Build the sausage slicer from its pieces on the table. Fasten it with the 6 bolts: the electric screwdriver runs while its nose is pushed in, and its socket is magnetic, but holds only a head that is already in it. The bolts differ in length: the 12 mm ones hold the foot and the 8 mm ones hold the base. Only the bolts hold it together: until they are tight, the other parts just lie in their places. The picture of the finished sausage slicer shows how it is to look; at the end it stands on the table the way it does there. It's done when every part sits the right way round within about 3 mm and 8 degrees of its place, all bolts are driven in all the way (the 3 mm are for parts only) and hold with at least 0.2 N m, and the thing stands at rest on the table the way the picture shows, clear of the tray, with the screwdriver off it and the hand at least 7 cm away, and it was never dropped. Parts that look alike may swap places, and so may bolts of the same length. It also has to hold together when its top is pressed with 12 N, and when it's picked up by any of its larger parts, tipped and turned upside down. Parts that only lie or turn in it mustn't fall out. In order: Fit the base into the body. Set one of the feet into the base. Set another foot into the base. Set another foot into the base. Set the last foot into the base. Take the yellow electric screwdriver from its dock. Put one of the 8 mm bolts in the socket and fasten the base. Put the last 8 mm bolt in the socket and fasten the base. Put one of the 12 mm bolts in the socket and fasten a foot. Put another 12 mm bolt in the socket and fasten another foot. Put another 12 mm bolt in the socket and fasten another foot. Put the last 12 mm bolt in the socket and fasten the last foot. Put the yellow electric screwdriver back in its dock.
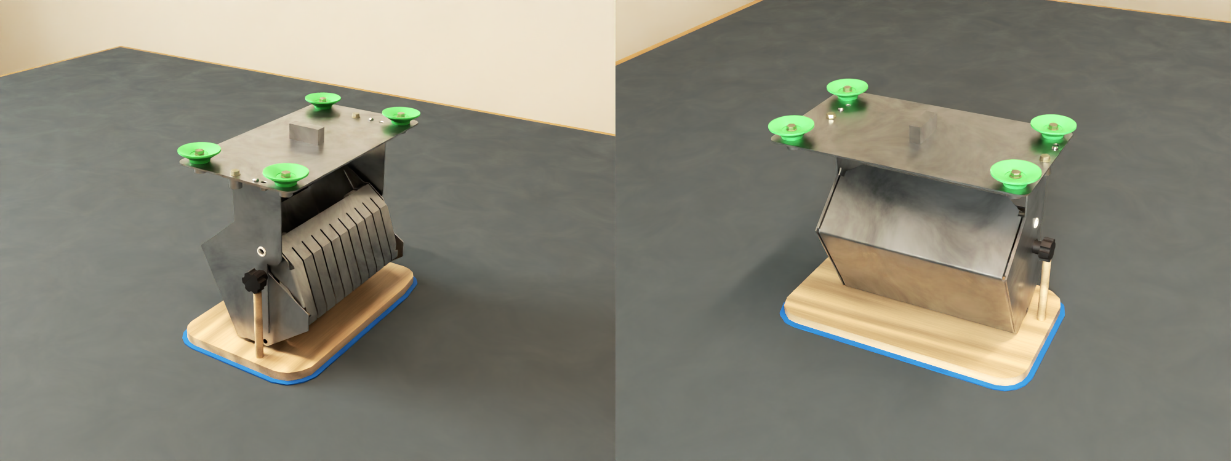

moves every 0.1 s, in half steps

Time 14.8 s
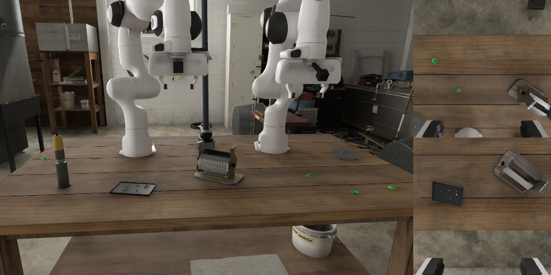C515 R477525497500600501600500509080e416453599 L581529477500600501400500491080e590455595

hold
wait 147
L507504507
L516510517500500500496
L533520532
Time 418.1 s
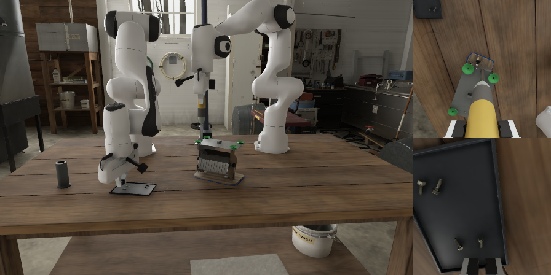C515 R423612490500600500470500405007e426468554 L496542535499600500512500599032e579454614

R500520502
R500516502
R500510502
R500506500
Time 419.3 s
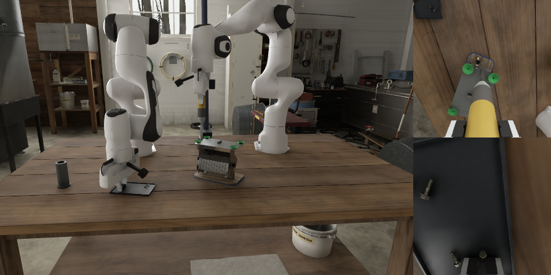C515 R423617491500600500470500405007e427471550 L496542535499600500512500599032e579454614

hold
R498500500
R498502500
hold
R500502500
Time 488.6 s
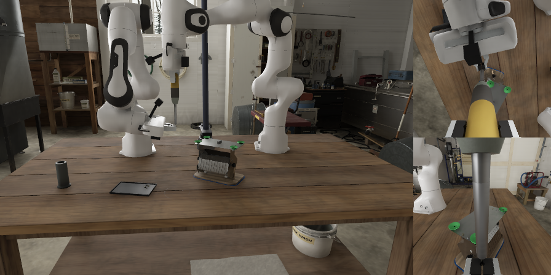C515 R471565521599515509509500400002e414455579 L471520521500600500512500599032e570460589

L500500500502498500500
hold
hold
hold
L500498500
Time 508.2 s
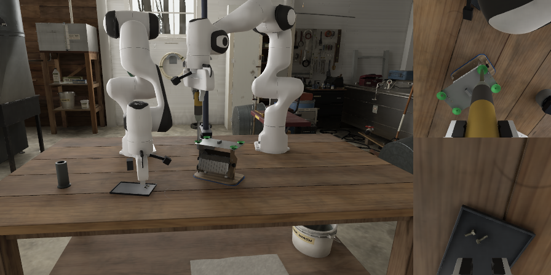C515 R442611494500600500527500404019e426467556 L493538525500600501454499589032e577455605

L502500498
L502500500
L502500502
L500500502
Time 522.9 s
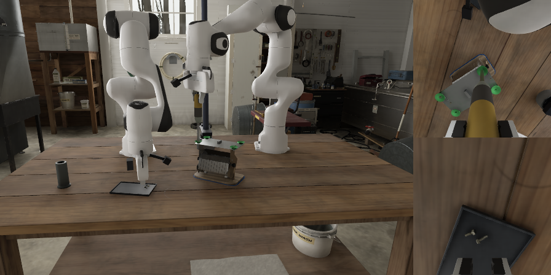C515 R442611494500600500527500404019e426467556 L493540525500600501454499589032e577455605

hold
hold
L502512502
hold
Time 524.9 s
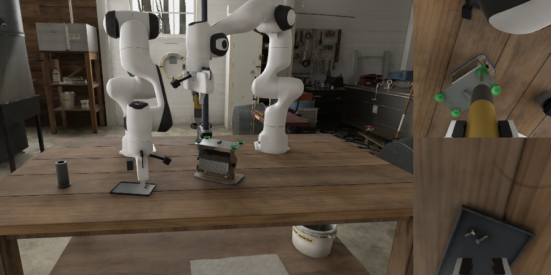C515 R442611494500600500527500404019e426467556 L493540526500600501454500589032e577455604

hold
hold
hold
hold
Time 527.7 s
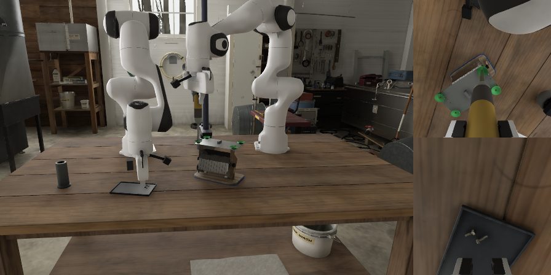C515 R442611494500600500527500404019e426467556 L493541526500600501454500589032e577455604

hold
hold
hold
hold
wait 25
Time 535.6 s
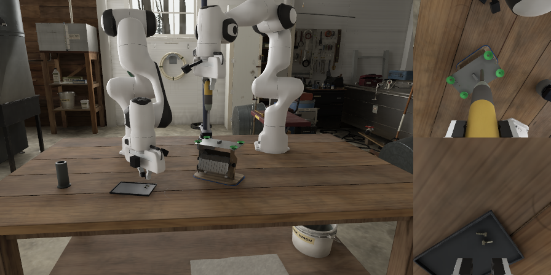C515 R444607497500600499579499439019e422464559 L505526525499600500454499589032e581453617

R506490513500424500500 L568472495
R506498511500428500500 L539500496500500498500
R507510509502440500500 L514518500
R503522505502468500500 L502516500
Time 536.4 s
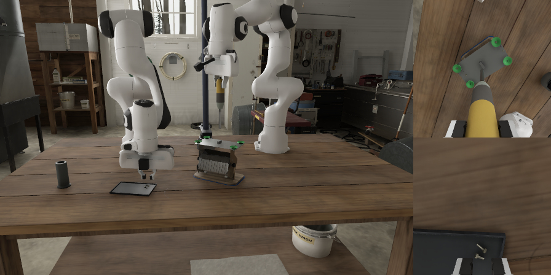C515 R446610500500600500600500493019e420466556 L514525524500600501454500589032e583453621

hold
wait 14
R500506498
R500514498
R500520500500502500500
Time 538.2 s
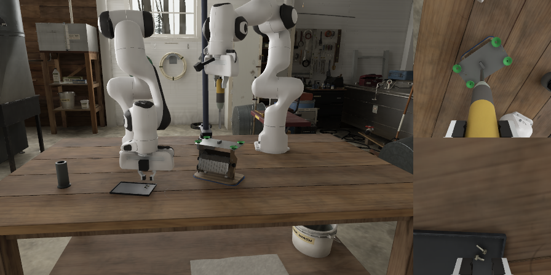C515 R446611499500600500600500492019e420467555 L514525524500600500454500589032e583453621

R500522500
R500518498
R500512500
R500504498
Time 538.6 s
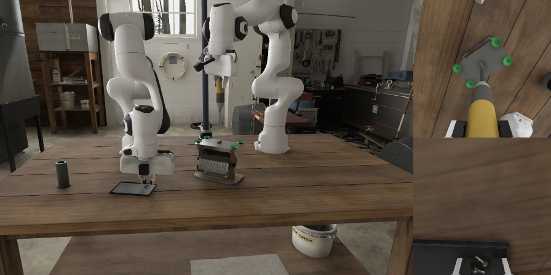C515 R446615499500600500600500491019e421469552 L514525524500600500454500589032e583453621

R498504500
R498504500
R500504502
hold
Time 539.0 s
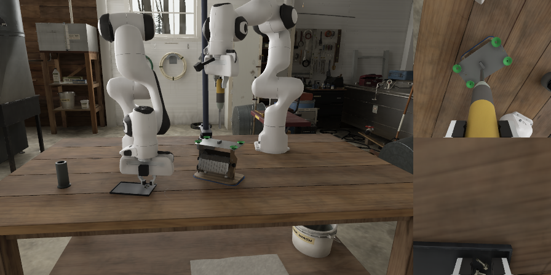C515 R446616499500600500600500491019e422469551 L514525524500600500454500589032e583453621

R500502502
R500502500
R500502500
R500502500
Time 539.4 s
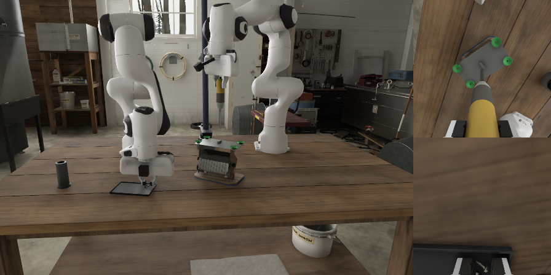C515 R446616499500600500600500491019e422470551 L514525524500600501454500589032e583453621

R500502500
hold
R500502498
hold
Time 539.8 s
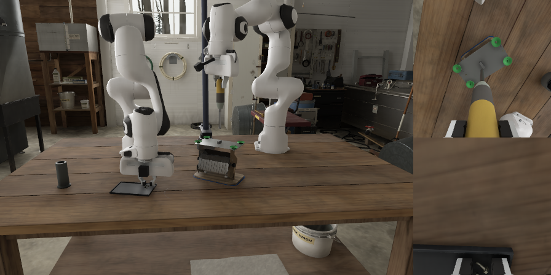C515 R445617499500600500600500491019e422470551 L514525524500600500454500589032e583453621

R500504500
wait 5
R502502500
hold
hold
hold
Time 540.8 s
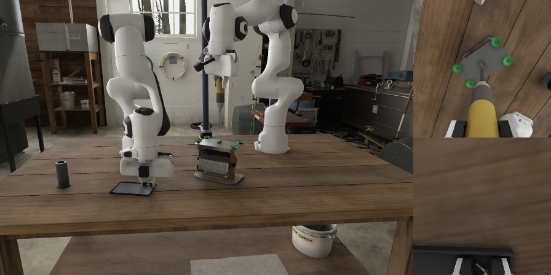C515 R446617499500600500600500491019e422470550 L514525524500600500454500589032e583453621

hold
hold
hold
hold
R500500502
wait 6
R500500498500500500493
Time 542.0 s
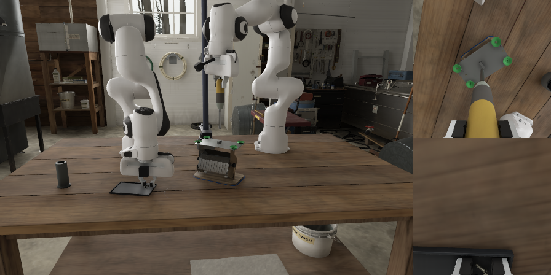C515 R446617500500600500600500491019e422470550 L514525524500600501454500589032e583453621

hold
R500500500
R500500502500500500496
hold
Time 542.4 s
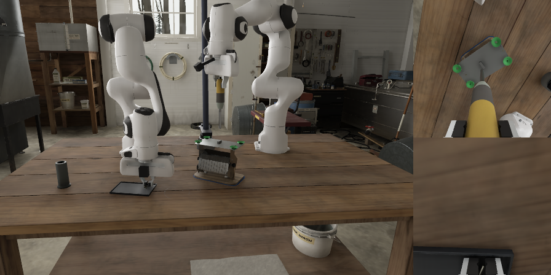C515 R446617500500600500600500491007e422470550 L514525524500600501454500589032e583453621

R500500500500500500497
hold
hold
hold
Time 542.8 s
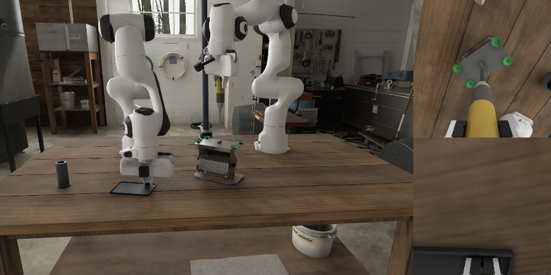C515 R446617500500600500600500491002e422470550 L514525524500600501454500589032e583453621

R500500500500500500497
hold
hold
R500500500500500500504
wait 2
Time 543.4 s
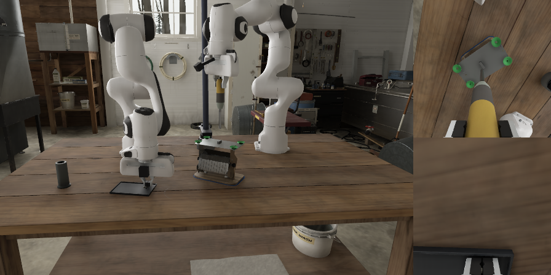C515 R446617500500600500600500491002e422470550 L514525524500600501454500589032e583453621

hold
hold
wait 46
R500492500
R500482500
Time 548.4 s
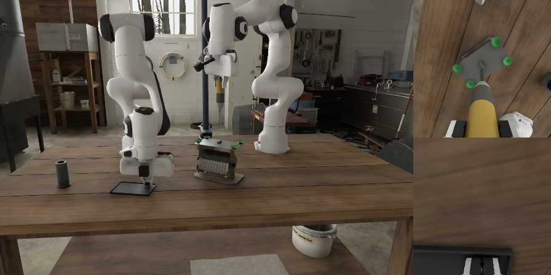C515 R446616500500600500600500491002e422470551 L514525524500600501454500589032e583453621

R496478497500488500500
R491484494500468500500
R485490492500448500500
R481496491500434500500
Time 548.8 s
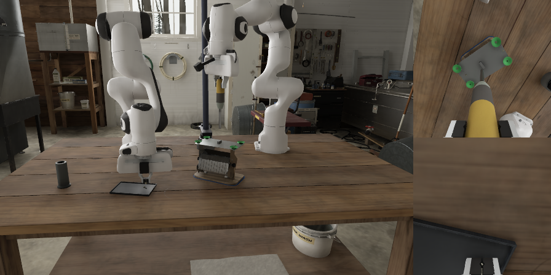C515 R444613498500600500598500521002e419468553 L514525524500600501454500589032e583453621

R477500490500426500500
R478502488500424500500
R478500486500424500500
R478500488500424500500
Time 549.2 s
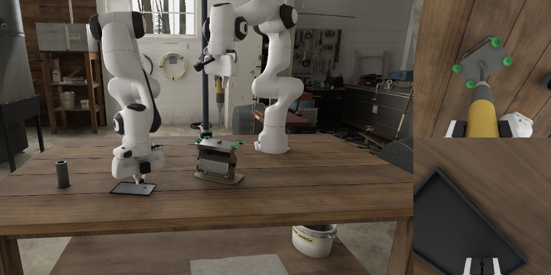C515 R439613496500600500570500571002e412469552 L514525525500600500454500589032e583453622

R480500489500424500500
R480500487500424500500
R480498489500428500500
R479498491500434500500
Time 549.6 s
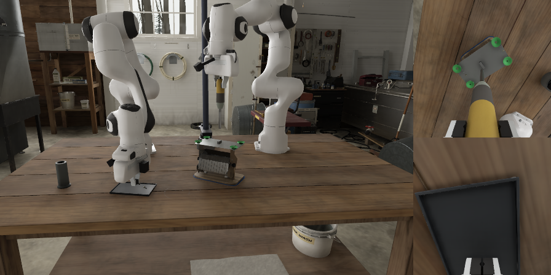C515 R434613494500600500522500598002e405470551 L514525524500600500454500589032e583453621

R485504493500448500500e468508495
R491514494500470500500
R496516497500488498500
R500512500
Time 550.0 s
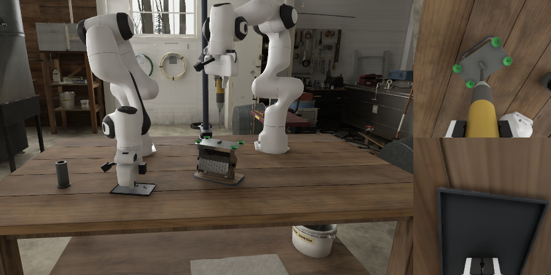C515 R433615493500600501501499600002e401472549 L514525524500600500454500589032e583453621

R500506500500500500500
R500504500
R500502500500498500500
R500504500
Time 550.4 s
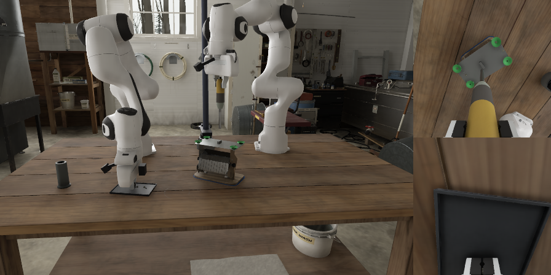C515 R433616493500600501500499600002e401473548 L514525524500600500454500589032e583453621

hold
R500502500
R498502500
R500504500
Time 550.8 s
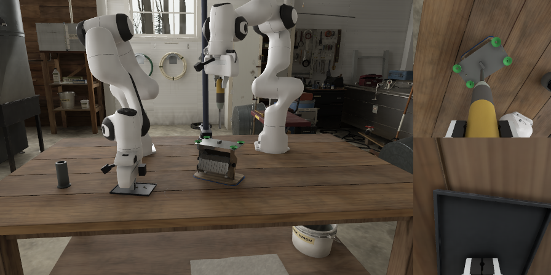C515 R432617493500600501500499600002e401473547 L514525524500600501454500589032e583453621

R500502500500500500515
R500500500500500500507
hold
R500500500500500500493
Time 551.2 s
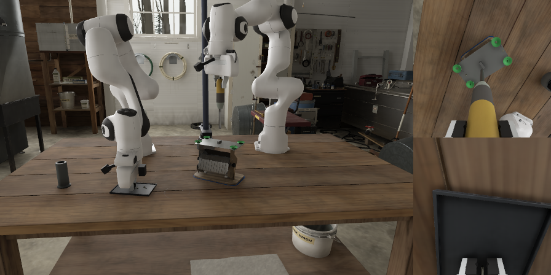C515 R433617493501600501500499600010e401473547 L514525524500600501454500589032e583453621

hold
hold
hold
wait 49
R500492500
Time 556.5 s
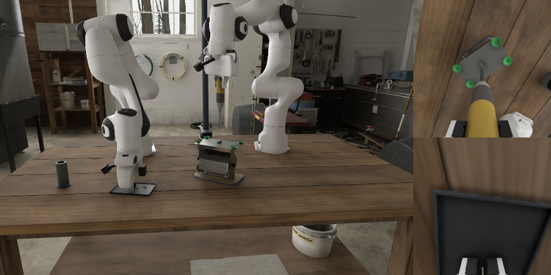C515 R433617493501600501500499600010e401473547 L514525524500600501454500589032e583453621

R502478500500502500500
R512468498500518500500
R527468498500542500500
R538470502500562500500
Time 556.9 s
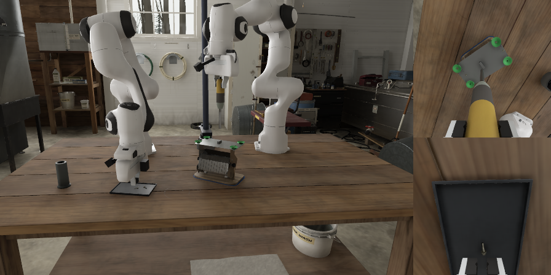C515 R436611493501600500521499598010e403470551 L514525524500600501454500589032e583453621

R542468503500572500500
R542474503500572500500
R540488502500566500500
R528506503502546500500
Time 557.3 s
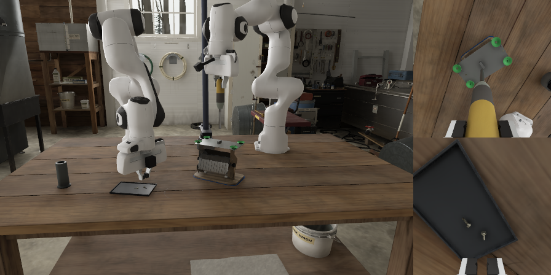C515 R445607493501600500567500575010e410466555 L514525524500600500454500589032e583453621

R512520500500520500500
R500522500500504500500
R500512500
hold
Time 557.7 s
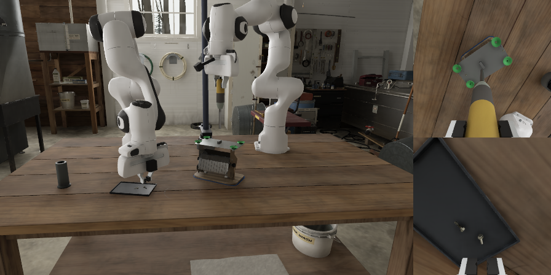C515 R446610493501600500570500571010e412468552 L514525525500600500454500589032e583453622

hold
hold
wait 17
R500504500
R500510498500498500500
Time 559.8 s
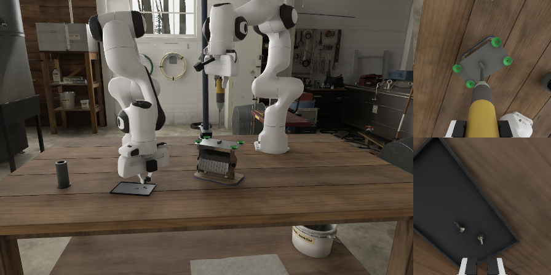C515 R446610493501600500570499571010e412468552 L514525524500600500454500589032e583453621

R501518496
R500522498500498500500
R500520500500498500500
R500514500
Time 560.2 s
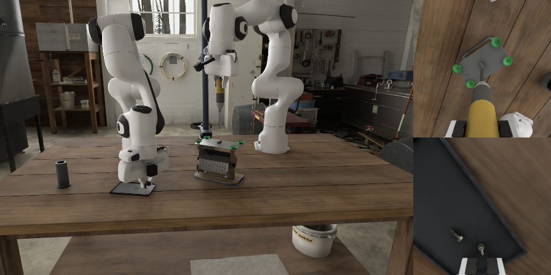C515 R446615493500600501569499573010e412471548 L514525524500600500454500589032e583453621

R502510498
R500508498
R500506500
R498504500
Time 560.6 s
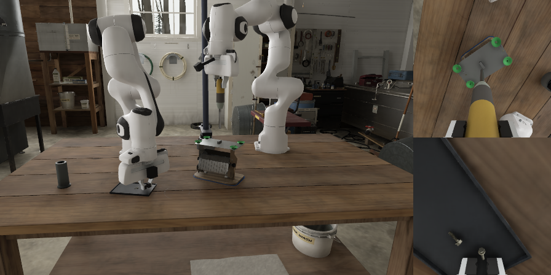C515 R446616492500600500569499573010e413472547 L514525524500600500454500589032e583453621

hold
R498502500
hold
R500502500
R502502500
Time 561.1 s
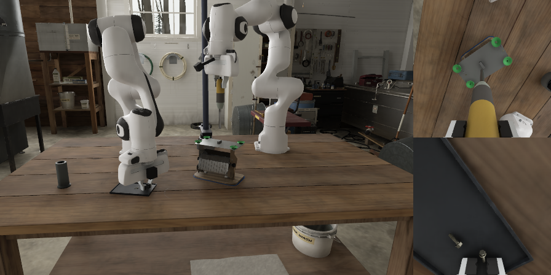C515 R445617492500600500569499573010e413473546 L514525524500600501454500589032e583453621

hold
R502502500
hold
R500502500
R500502500
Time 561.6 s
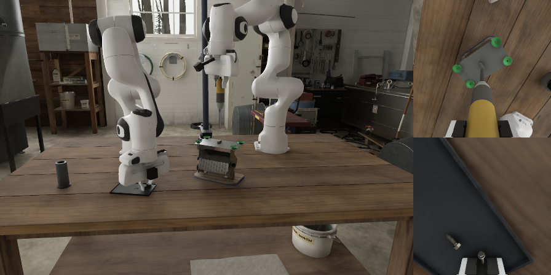C515 R446617492500600500569500573009e413473546 L514525524500600501454500589032e583453621

R500502500
R498502500
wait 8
R498500500
hold
R498500500
hold
hold
hold
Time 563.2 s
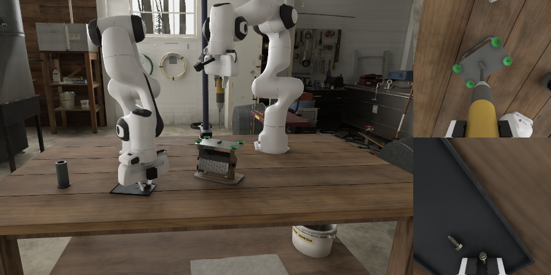C515 R445617492500600500569499573010e413473546 L514525524500600500454500589032e583453621

R500500500500500500497
hold
R500500500500500500497
R500500500500500500497
hold
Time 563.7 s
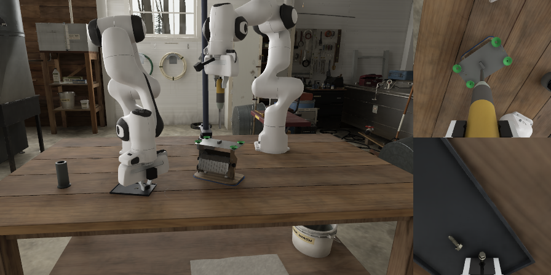C515 R445617492500600500569499573003e413473546 L514525524500600501454500589032e583453621

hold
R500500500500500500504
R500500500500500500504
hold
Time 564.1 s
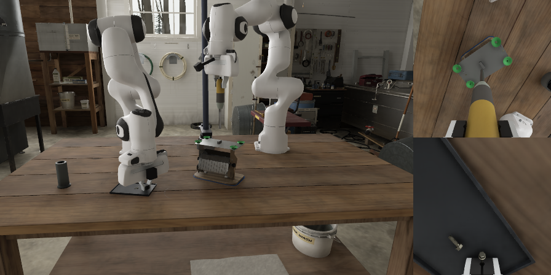C515 R445617492500600500569499573002e413473546 L514525524500600501454500589032e583453621

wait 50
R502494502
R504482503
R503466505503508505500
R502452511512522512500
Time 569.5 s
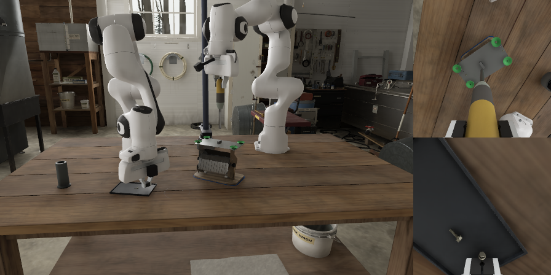C515 R446614493499600501570500571002e413471549 L514525524500600501454500589032e583453621

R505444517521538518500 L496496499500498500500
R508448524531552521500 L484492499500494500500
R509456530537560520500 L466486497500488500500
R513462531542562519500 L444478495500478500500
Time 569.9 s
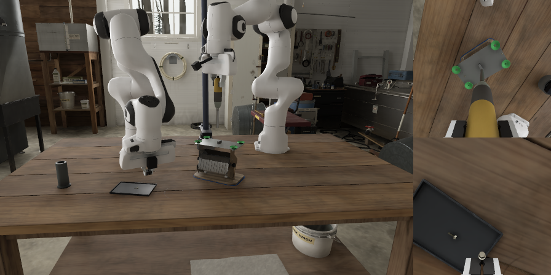C515 R447603498491597523591499542002e416465556 L511524524500600501450500587032e582453619

R513462531544562513500 L426470496500472500500
R513462531547562508500 L412466494500466500500
R513460531546562501500 L406466493500464502500
R516460529547562498500 L404468493500462502500
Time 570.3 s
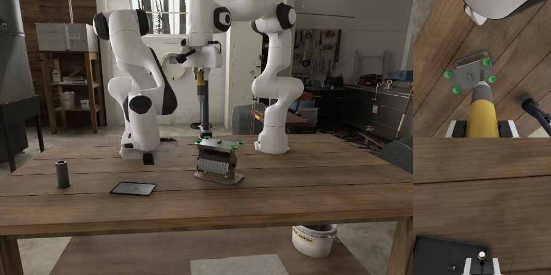C515 R450596503500586551600499502002e415466555 L496518523501600500432500574032e578454608

R516460527546564491500 L406472495500466502500
R516462529547564485500 L412482494502474500500
R516460527544564481500 L428492492502484502500
R518460525540562476500 L450500494500492502500
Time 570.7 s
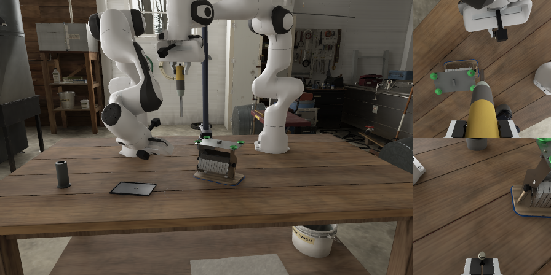C515 R453587510533566568590499457002e410467554 L476513522501600501417500556032e572459593

R518458525537564472500 L470502495
R518458525536564467500
R516458525530564464500
R515460523525564461500
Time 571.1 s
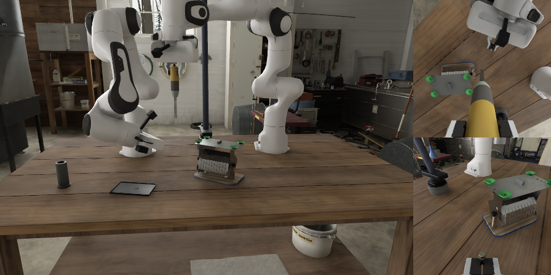C515 R458577516578534553556499417002e405464559 L471514521500600500416500555032e570460590

R517458521521564459500
R523456520517560458500 L500498500
R532458517510550465500
R543466511506534477500
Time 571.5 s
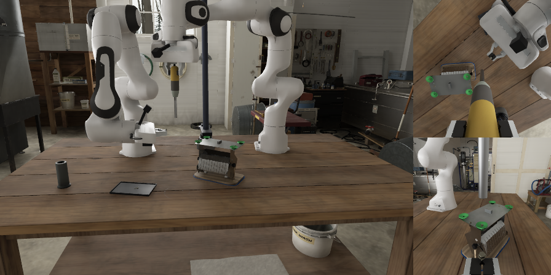C515 R462569519598507520520499402002e405460567 L471514521500600500416500555032e570460590

R547476508502516488500
R541486507501506494500
R528492504
hold
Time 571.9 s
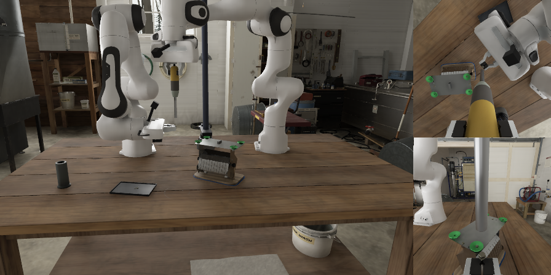C515 R472565521600498509509500400002e409459570 L471514521500600500416500555032e570460590

L500498500
hold
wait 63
R502500500500500500490
L502504500
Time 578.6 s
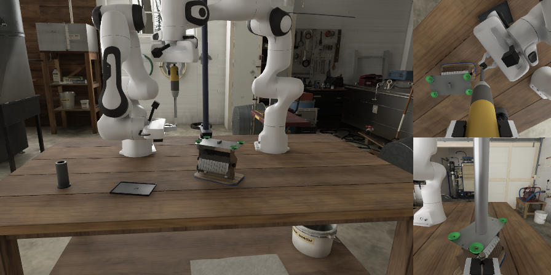C515 R472565521600498509509500400002e409459570 L471514521500600500416500555032e570460590

R500500500 L504512501
L504520501
L502522500
L500520500
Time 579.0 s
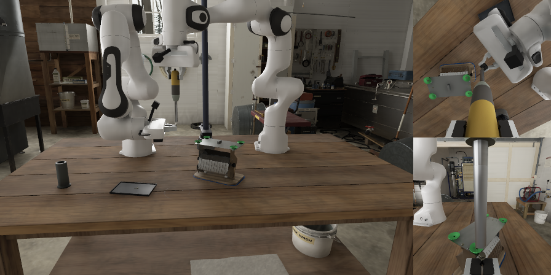C515 R472565521600498509509500400002e409459570 L472518521500600500416500555032e570460591

L498512498
L498508500
hold
R500498500 L500502502
